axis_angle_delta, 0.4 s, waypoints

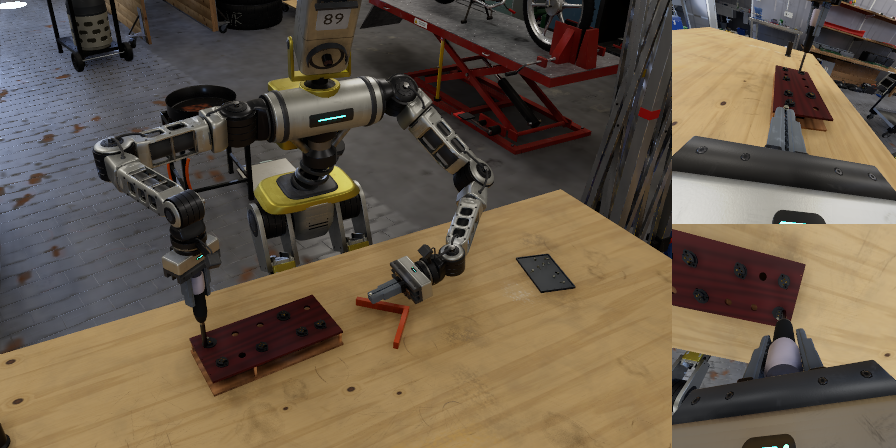R 386 -430 950, 0 0 -100, 50 -86 0, 34. L 452 -50 862, 0 -98 -19, -100 0 0, 2. Base. Camera 1428 -606 1794, -76 36 -55, 42 91 0

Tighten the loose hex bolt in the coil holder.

right position: 0.0 0.0 -0.6; rotation: 0.58 0.81 -0.09 0.1; gripper: 0.0
left position: 0.0 0.0 0.0; gripper: 0.0
base: 0.0 0.0 0.0
